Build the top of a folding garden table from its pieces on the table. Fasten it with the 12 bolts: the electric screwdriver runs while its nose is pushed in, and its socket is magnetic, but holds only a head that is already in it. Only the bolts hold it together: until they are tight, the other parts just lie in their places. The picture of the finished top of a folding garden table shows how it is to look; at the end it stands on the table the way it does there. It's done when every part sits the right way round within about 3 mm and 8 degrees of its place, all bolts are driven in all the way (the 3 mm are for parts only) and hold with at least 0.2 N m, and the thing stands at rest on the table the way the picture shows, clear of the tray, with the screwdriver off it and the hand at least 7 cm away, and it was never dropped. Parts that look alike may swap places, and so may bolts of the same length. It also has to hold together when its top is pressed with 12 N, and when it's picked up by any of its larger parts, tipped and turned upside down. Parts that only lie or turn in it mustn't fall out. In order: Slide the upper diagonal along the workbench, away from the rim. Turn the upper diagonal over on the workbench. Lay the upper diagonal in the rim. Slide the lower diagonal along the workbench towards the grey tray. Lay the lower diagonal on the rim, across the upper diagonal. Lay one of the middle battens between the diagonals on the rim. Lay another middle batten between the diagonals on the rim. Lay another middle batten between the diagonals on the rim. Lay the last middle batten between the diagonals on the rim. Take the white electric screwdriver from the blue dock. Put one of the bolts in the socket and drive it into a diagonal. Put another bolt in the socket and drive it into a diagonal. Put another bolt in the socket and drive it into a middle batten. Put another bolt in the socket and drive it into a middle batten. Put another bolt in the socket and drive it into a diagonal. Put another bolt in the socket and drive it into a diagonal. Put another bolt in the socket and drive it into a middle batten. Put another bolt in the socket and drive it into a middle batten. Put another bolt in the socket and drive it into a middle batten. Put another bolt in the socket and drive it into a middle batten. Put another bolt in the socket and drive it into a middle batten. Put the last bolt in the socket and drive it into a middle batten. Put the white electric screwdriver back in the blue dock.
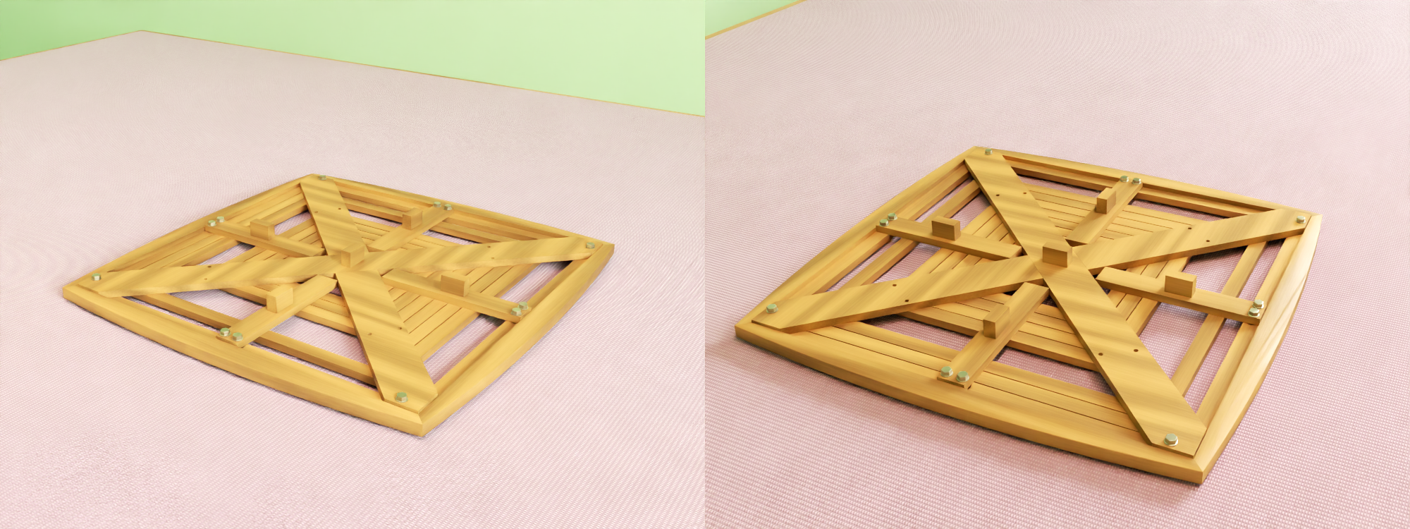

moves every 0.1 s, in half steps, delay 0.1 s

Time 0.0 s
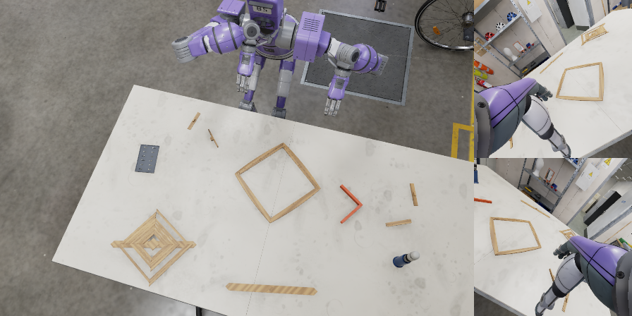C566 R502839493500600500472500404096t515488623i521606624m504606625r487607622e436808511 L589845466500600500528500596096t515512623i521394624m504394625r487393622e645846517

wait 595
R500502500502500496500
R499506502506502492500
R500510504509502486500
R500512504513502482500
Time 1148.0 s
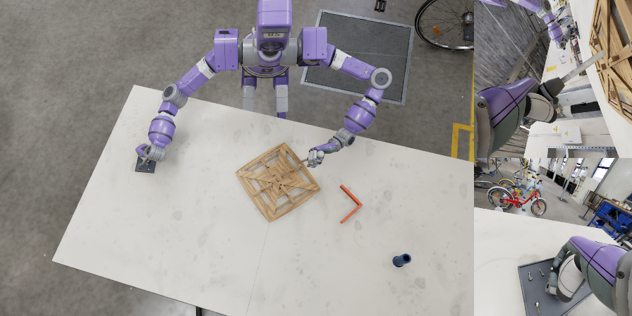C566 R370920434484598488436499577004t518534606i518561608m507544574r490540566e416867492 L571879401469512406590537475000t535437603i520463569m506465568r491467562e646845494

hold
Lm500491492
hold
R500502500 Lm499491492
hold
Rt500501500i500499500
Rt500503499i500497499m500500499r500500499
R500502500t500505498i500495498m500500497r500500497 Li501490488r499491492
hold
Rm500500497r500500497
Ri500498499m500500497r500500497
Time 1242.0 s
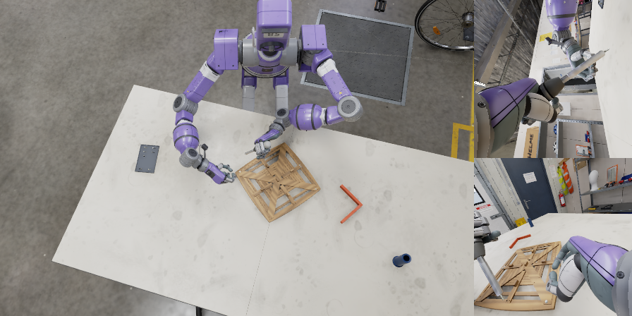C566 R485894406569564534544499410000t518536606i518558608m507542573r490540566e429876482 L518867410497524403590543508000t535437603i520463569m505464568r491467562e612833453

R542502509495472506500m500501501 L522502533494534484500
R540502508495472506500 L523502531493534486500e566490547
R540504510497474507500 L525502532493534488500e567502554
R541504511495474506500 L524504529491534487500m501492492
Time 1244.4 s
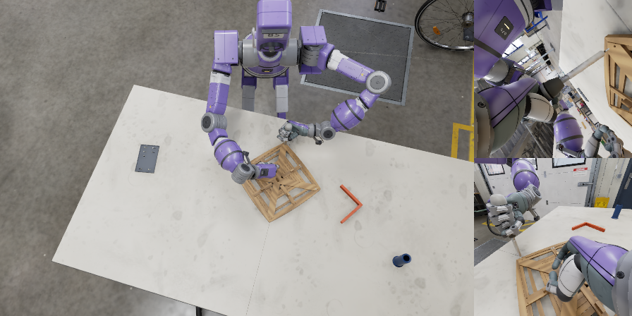C566 R524899417511582556598500481000t518536606i518558608m507543574r490540566e462869457 L534877439417505444556495417000t535436603i519463569m505464568r491467562e637825475

hold
hold
hold
Li502491488
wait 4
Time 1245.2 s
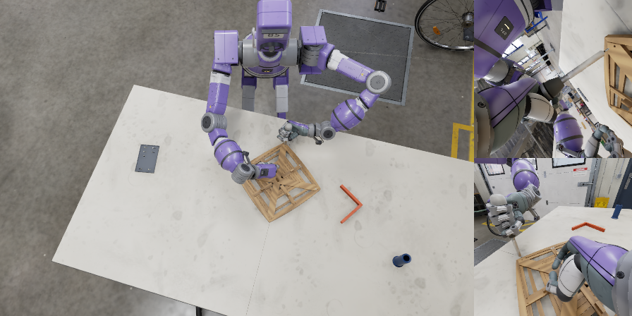C566 R524899417511582556598500481000t518536606i518558608m507543574r490540566e462869457 L534877439417505444556495417000t535436603i520463568m506464568r491467562e637825475

hold
hold
hold
hold
Li501491488
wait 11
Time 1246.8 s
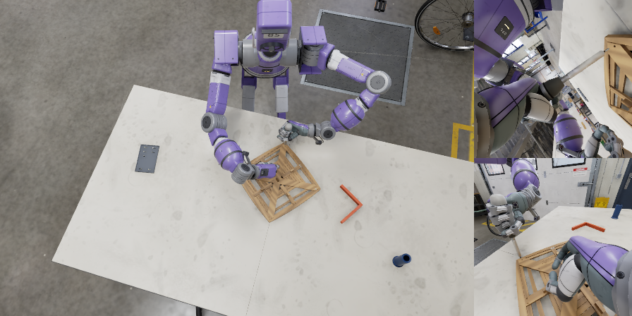C566 R524899417511582556598500481000t518536606i518558608m507543574r490540566e462869457 L534877439417505444556495417000t535436603i520463568m506464568r491467562e637825475

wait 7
Lr499492492
hold
hold
hold
Lm499491493
hold
hold
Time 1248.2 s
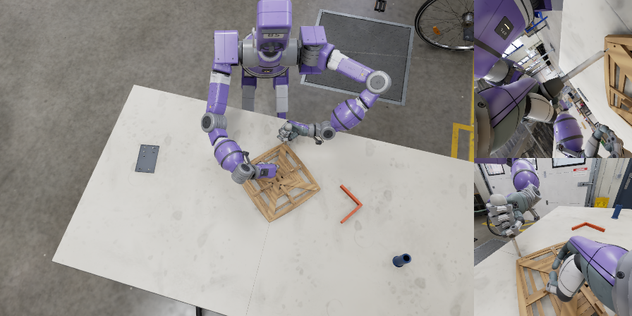C566 R524899417511582556598500481000t518536606i518558608m507543574r490540566e462869457 L534877439417505444556495417000t535436603i520463568m505464568r490467562e637825475

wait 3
Lm500492492
hold
hold
Lr500492493
hold
hold
Li500491488
hold
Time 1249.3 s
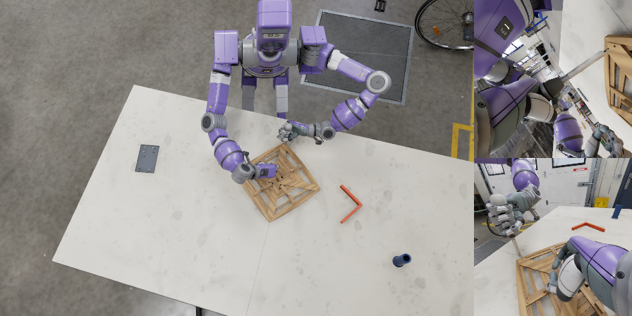C566 R524899417511582556598500481000t518536606i518558608m507543574r490540566e462869457 L534877439417505444556495417000t535436603i519463569m505464568r491467562e637825475

hold
Li501491488m500491492
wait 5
L501502498
L502508496
L502508496r499492492
L501504498i502491488
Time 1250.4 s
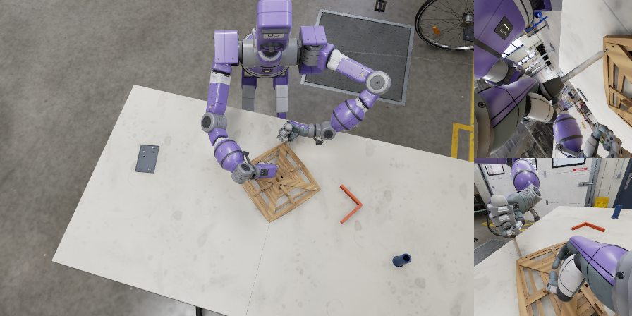C566 R524899417511582556598500481000t518536606i518558608m507543574r490540566e462869457 L535878438417505444556495417000t535436603i520463569m505464568r491467562e637826475

hold
hold
hold
Lr499492493
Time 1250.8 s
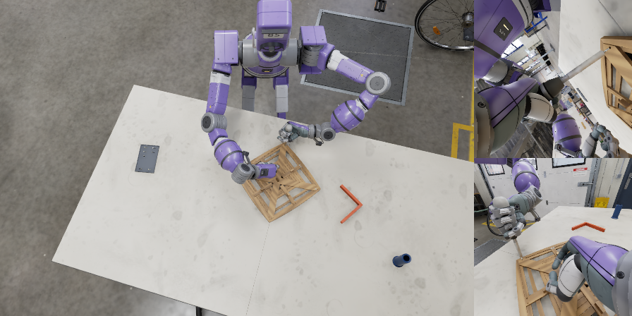C566 R524899417511582556598500481000t518536606i518558608m507543574r490540566e462869457 L535878438417505444556495417000t535436603i520463568m505464568r491467562e636826475

Li501491488
hold
hold
hold
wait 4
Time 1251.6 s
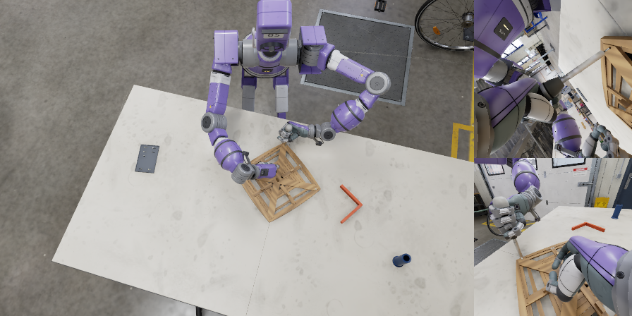C566 R524899417511582556598500481000t518536606i518558608m507543574r490540566e462869457 L535878438417505444556495417000t535436603i520463568m505464568r491467562e637826475

hold
hold
hold
hold
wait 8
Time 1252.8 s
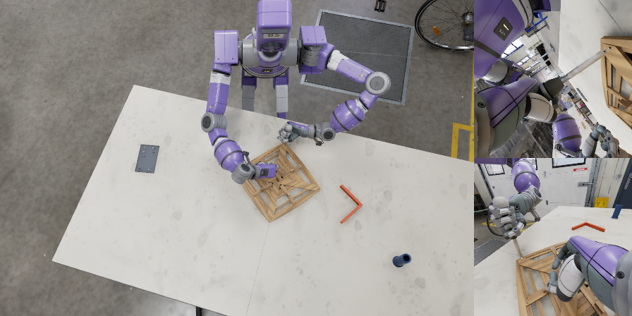C566 R524899417511582556598500481000t518536606i518558608m507543574r490540566e462869457 L535878438417505444556495417000t535436603i520463568m505464568r491467562e637826475

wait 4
Lm500491492
hold
hold
hold
Lr500492493
hold
hold
hold
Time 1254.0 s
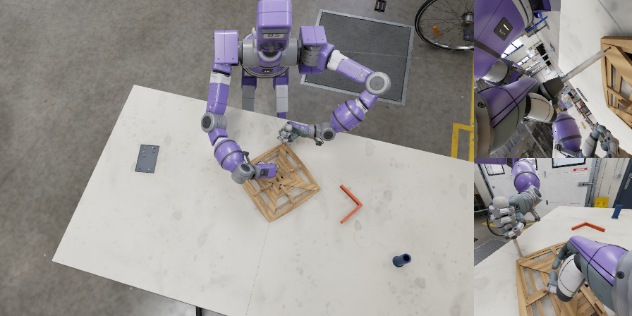C566 R524899417511582556598500481000t518536606i518558608m507543574r490540566e462869457 L535878438417505444556495417000t535436603i520463568m506464568r491467562e637826475

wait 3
Li500491488
hold
hold
Li501491488
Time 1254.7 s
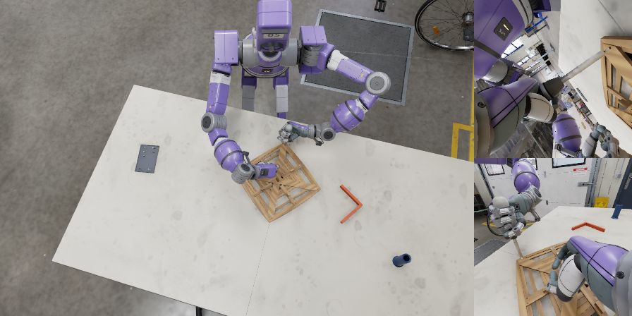C566 R524899417511582556598500481000t518536606i518558608m507543574r490540566e462869457 L535878438417505444556495417000t535436603i519463569m506464568r491467562e637826475

hold
Lr499492492
hold
hold
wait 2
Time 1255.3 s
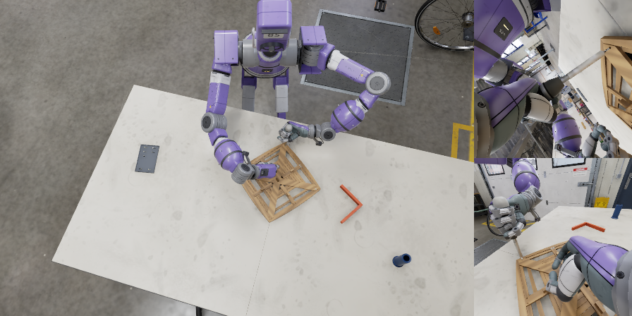C566 R524899417511582556598500481000t518536606i518558608m507543574r490540566e462869457 L535878438417505444556495417000t535436603i520463568m506464568r491467562e637826475

hold
hold
hold
hold
Li502491488
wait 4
Li501491488r499492493
hold
hold
